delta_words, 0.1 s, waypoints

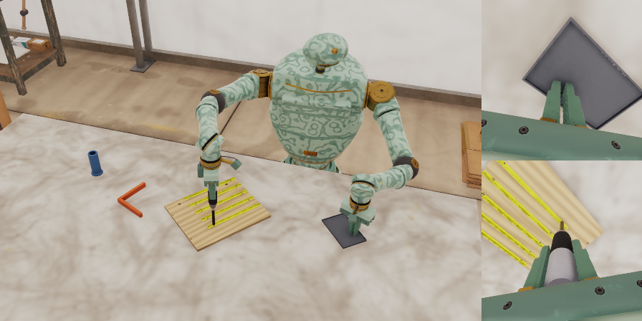R -94 1065 1194, 0 100 0, 4 0 -100, 30. L 401 1225 1169, 0 100 -1, -77 0 64, 6. Base. Camera 1240, 0 61 79, 100 0 0

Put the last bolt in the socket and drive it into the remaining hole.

R down 1 close 10 L down 1 tipaway 0 close 6 B500501500
